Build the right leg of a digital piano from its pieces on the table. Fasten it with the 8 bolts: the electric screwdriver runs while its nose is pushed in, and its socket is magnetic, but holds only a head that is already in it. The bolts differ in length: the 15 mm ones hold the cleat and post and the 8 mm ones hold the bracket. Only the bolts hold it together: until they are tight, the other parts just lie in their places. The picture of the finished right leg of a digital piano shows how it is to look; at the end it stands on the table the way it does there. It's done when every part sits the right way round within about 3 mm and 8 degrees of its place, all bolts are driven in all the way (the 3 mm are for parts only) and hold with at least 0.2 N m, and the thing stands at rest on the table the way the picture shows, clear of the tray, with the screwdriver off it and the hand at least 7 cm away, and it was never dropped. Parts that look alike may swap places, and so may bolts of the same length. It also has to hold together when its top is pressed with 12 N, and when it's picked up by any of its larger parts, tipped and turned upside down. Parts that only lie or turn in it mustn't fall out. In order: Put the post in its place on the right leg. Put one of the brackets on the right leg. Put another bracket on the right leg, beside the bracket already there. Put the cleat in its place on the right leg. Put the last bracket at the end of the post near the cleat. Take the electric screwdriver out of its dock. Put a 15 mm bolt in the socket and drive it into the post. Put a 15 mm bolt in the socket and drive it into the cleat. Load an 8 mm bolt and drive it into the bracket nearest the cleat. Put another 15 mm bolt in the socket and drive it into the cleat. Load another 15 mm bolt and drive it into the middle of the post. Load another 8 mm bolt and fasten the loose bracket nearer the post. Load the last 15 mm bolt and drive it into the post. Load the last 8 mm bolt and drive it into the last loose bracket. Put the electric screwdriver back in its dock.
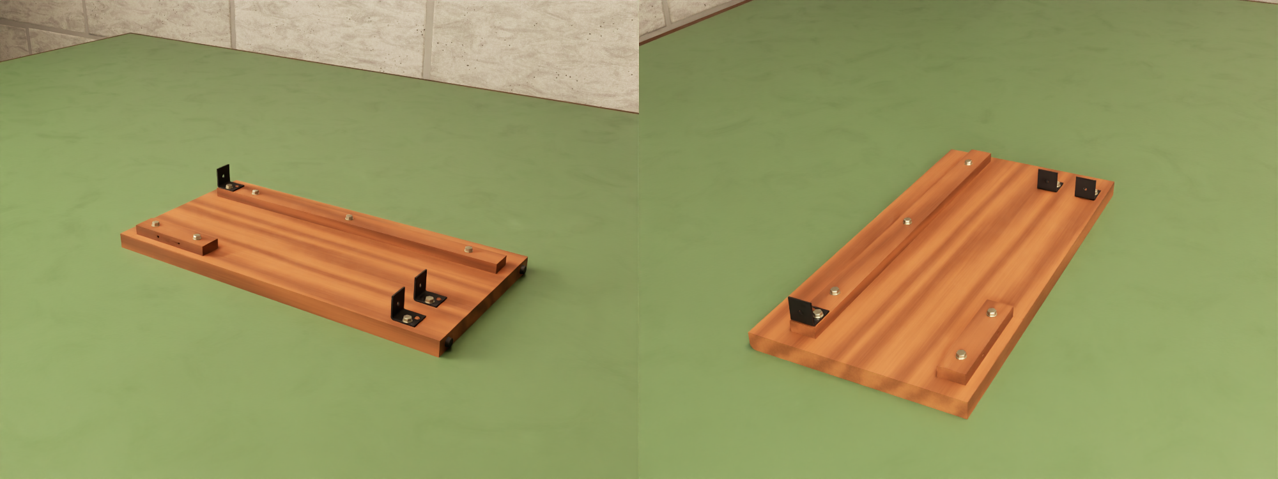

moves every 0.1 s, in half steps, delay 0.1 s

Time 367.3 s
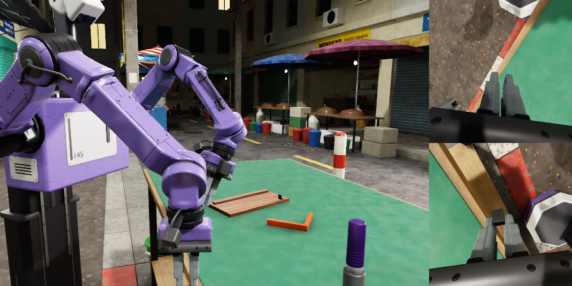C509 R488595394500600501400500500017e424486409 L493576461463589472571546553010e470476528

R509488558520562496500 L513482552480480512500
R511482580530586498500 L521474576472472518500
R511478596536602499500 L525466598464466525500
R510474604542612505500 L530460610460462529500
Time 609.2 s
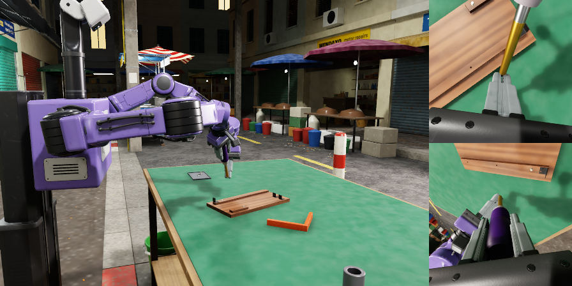C509 R510561556511576564432553449031e482517439 L515590580494592461402501518006e448495591

hold
L498498500
R498496498 L498492504
R498492496498500500500 L498486514
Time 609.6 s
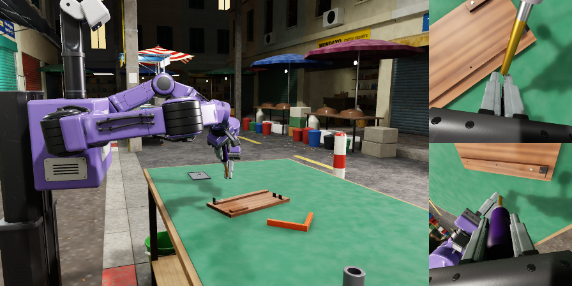C509 R510560556511576564432553449031e482517439 L515590580494592461402501518007e448495591

R496488492494500502500 L496480532502500500500
R492486490484500504500e500482514 L491480554504502498500
R486490494466500509500 L481490580508504496500
R480496500446500511500 L470504600510506496500
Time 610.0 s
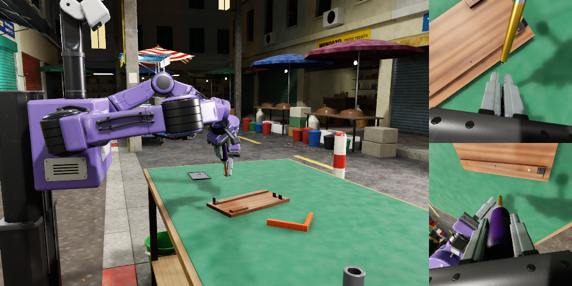C509 R509559555510578561432550447031e482515440 L514588585494592462402501518007e447494592

R474506508426500515500 L462516617512508496500
R472512512418500517500e471452668 L460520627514510496500
R474518512424500515500 L458522629516510494500
R480522508442500511500 L456524629516510494500
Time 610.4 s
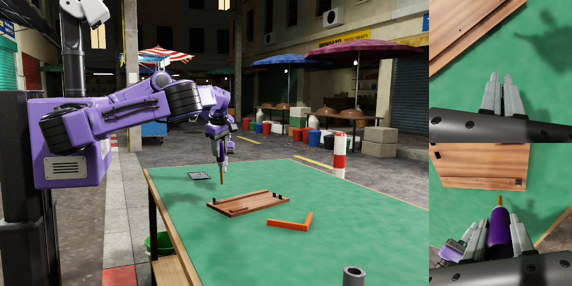C509 R505560556501597523429517432031e478506465 L508590605495595469403503523007e443493600

R488526504464500505500 L454524625516510496500
R494522500482500502500 L452522623516510496500
R498514500 L450522625516512496500
R500506500498500500500 L450522629516512496500
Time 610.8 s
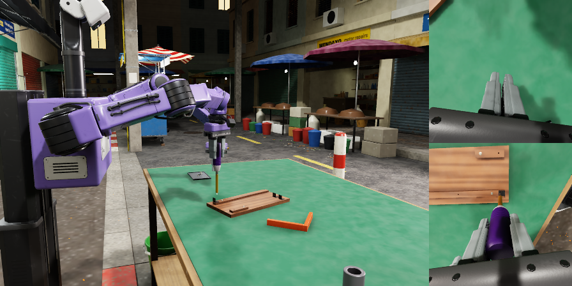C509 R503565557498600502429500430031e475507476 L500594626497597477404504529007e439494607

L450526631516510496500
L452526629516510496500
L450524629516510496500
L450518627516510498500
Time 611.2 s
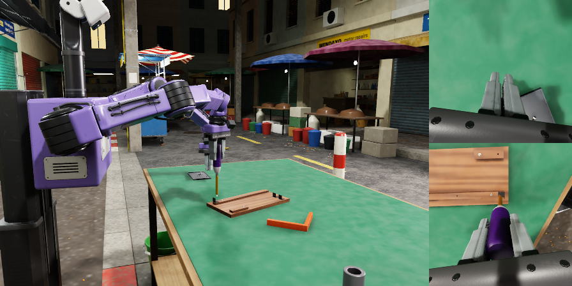C509 R503565557498600502429500430031e475507476 L493598645498599485406503534007e437497613

L452516627518510498500
L456520621516510498500
L464524607514510498500
L471528584512508498500
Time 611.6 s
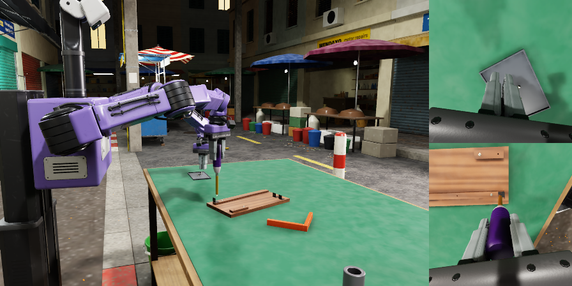C509 R503565557498600502429500430031e475507476 L484601668499600494409501541007e432506621

L481528556
L486522530
hold
L498504504
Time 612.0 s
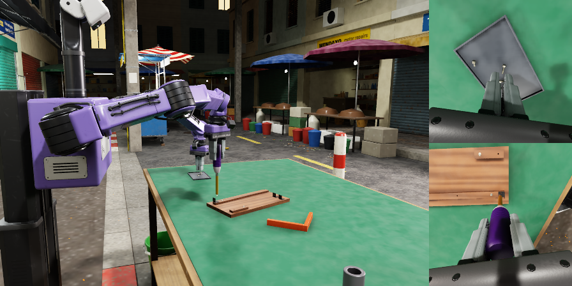C509 R503565557498600502429500430031e475507476 L481606678499600498410500544007e431511623

hold
hold
hold
hold
hold
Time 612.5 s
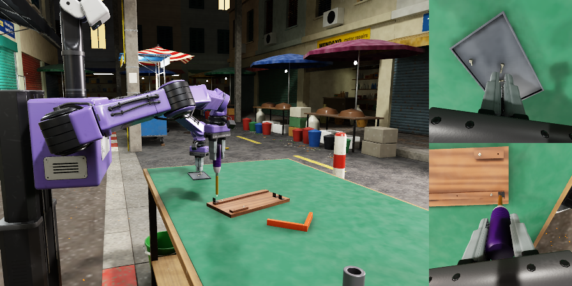C509 R503565557498600502429500430031e475507476 L481606678499600499410500543007e432511623

hold
hold
hold
hold
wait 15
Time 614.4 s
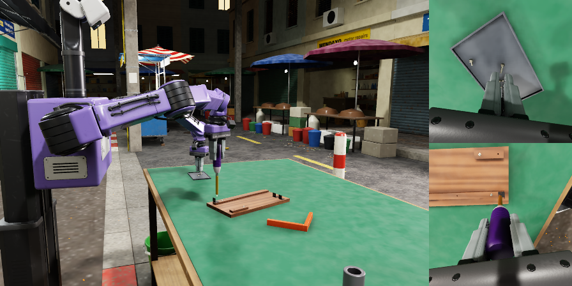C509 R503565557498600502429500430031e475507476 L481606678499600499410500543007e432511623

hold
hold
hold
hold
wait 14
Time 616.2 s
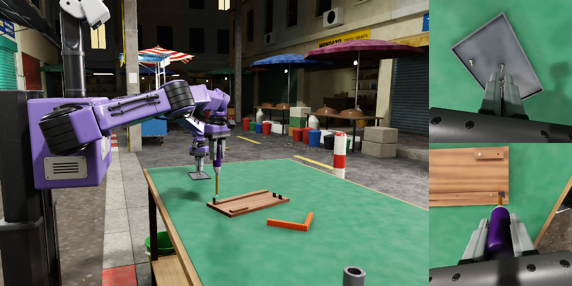C509 R503565557498600502429500430031e475507476 L481606678499600499410500543007e432511623

hold
hold
hold
hold
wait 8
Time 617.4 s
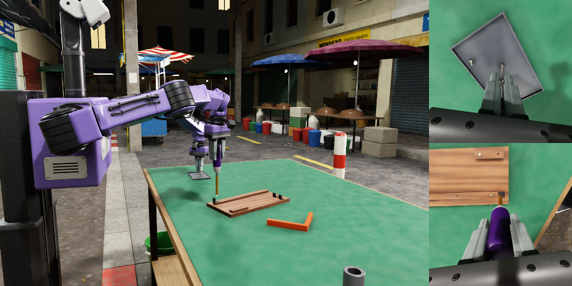C509 R503565557498600502429500430031e475507476 L481606678499600499410500543007e432511623

L498500498500500500504
L498502494
L496504492
L494506490
L494506490
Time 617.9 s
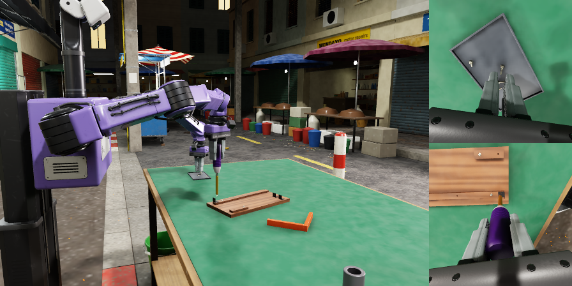C509 R503565557498600502429500430031e475507476 L480607677499600499410500543011e432510623

L494508488
L494508488
L494508488
L494510490
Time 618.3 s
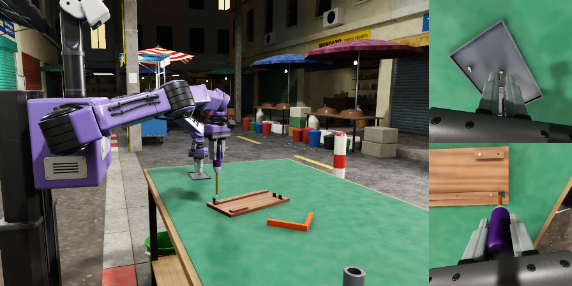C509 R503565557498600502429500430031e475507476 L479608675499600499410500543011e431509623

L496512492
L498514494
L500514498
L500514498
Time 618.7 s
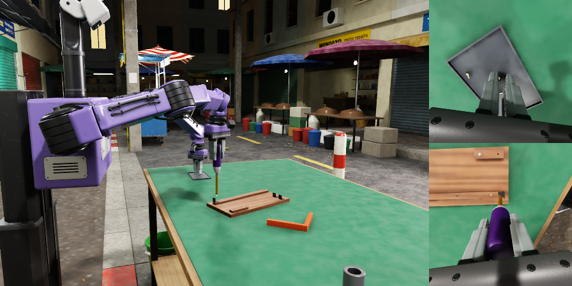C509 R503565557498600502429500430031e475507476 L479610674499600499410500543011e432509623

L500512500
L500510500
hold
hold
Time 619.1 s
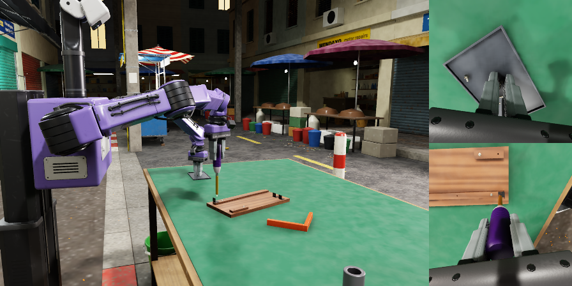C509 R503565557498600502429500430031e475507476 L479612674499600499410500544011e432511623

hold
L498500500500500500495
hold
hold
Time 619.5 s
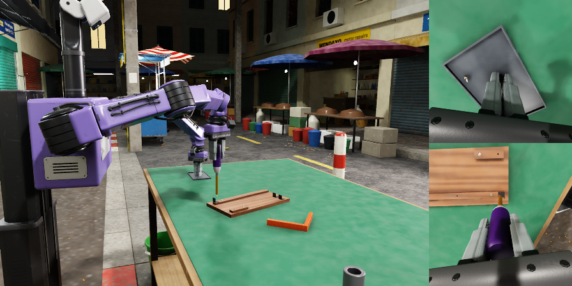C509 R503565557498600502429500430031e475507476 L479612674500600499410500543006e432511623

hold
hold
hold
hold
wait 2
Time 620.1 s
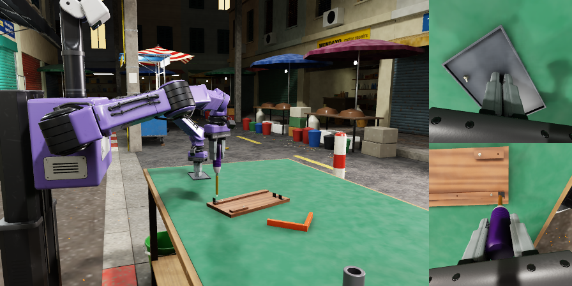C509 R503565557498600502429500430031e475507476 L479612674500600499410500544006e432511623

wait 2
L500500498
L498500494
L496500492
L494500488
L492500488
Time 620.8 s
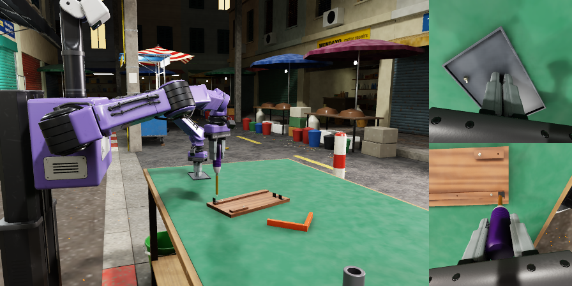C509 R503565557498600502429500430031e475507476 L478612673499600499410500543006e432510623

L494500488
hold
L498500494
L498500496500500500500
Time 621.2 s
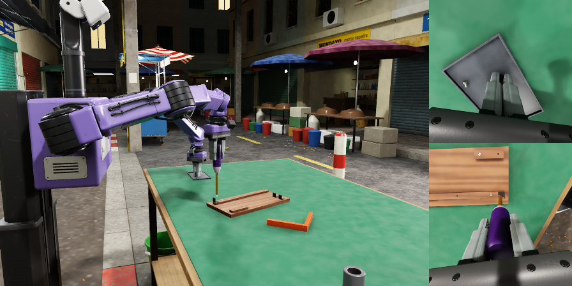C509 R503565557498600502429500430031e475507476 L477612672500600499410500543006e432508622

hold
hold
hold
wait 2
L500500500500500500506
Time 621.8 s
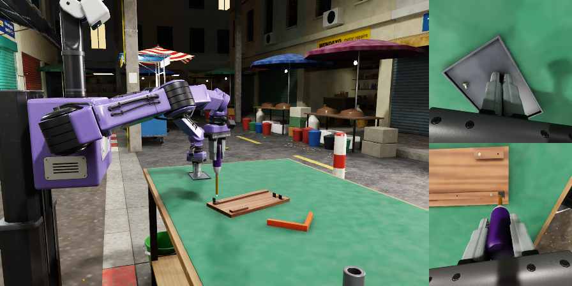C509 R503565557498600502429500430031e475507476 L477612672500600499410500543006e432508622

hold
hold
hold
R500502498 L500498500
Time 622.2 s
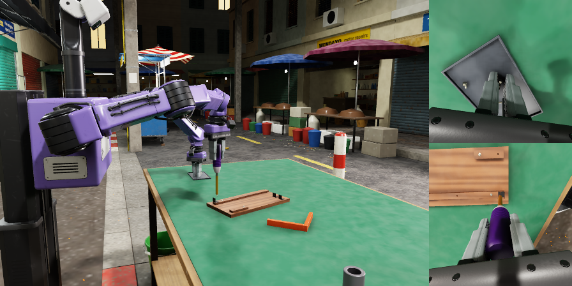C509 R503565557498600502429500430031e475507476 L477612672500600499410500543012e432508622

R500516498 L500492500
R500526496 L500482502
R500528498 L504468508
R500520498 L506462514500500500497
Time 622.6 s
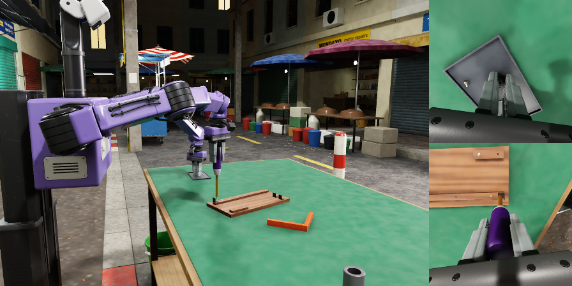C509 R503568556498600502429500430031e475508476 L477611672500600499410500543012e431507622

R500512498 L508466520500500500507
L506476520
R498502500 L504488514
hold
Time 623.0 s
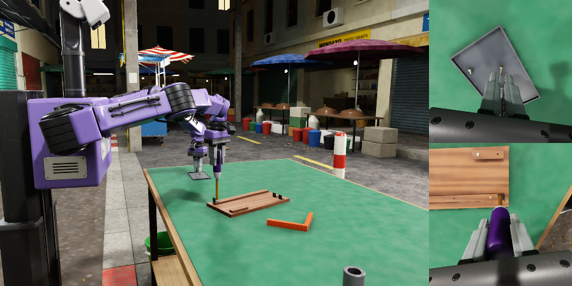C509 R503570556498600502429500430031e475509476 L479606675500600499410500543009e431507623

R498500498
hold
R502498496
R504498498
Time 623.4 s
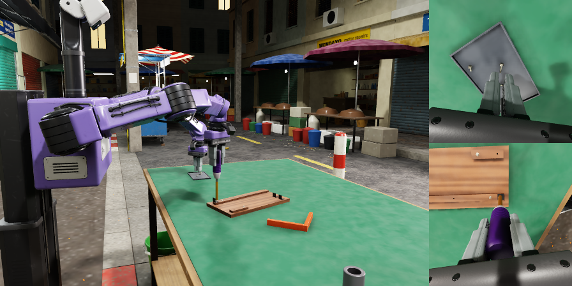C509 R503571556498600502429500430031e476509476 L479606675500600499410500543009e431507623

R504498500
R502498504
R496498504
R494498502
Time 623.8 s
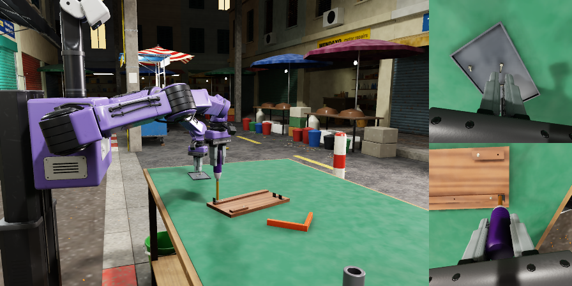C509 R504571556498600502429500430031e475509476 L479606675500600499410500543009e431507623

R494500496
R498500494
R504502494
R506502498
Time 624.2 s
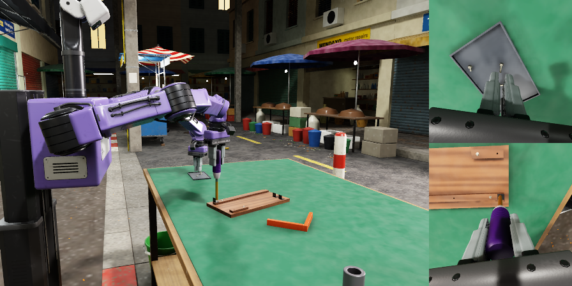C509 R503571556498600502429500430031e476509475 L479606675500600499410500543009e431507623

R504502502
R500500504
R498498504
R496496502
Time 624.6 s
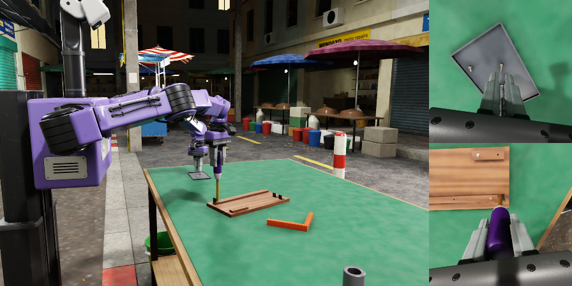C509 R504571556498600501429500430031e475509476 L479606675500600499410500543009e431507623

R498498500
Re504508496
R500500500
R500502500
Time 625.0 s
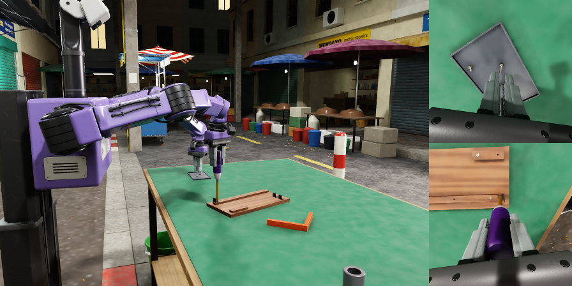C509 R504571556498600502429500430031e475509476 L479606675500600499410500543009e431507623

hold
hold
hold
hold
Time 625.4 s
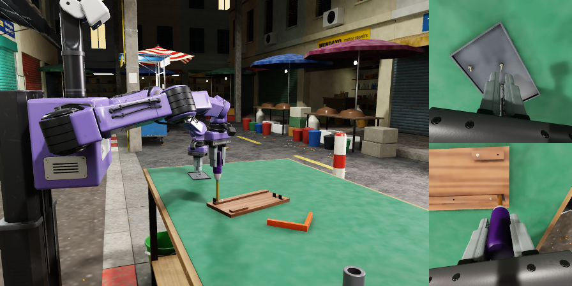C509 R504572556498600502429500430031e476510476 L479606675500600499410500543009e431507623

hold
hold
hold
hold
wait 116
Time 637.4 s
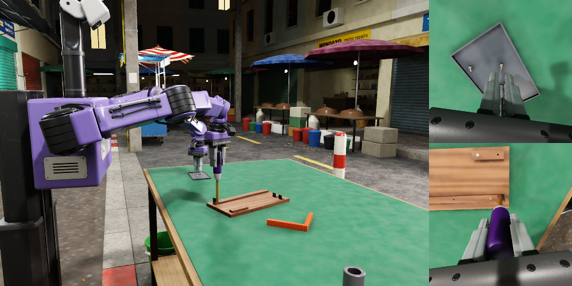C509 R504572556498600502429500430031e476510476 L479606675500600499410500543009e431507623

hold
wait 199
R502500502
R500500502
R498500502
